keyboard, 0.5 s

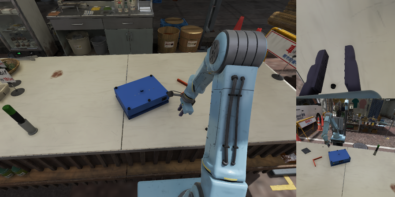R 178 616 509, -27 96 -1, -3 0 100, 28. Base. Camera 704, 0 72 70, 100 0 0

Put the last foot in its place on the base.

> d101 f14 s44 k1 e18 l5
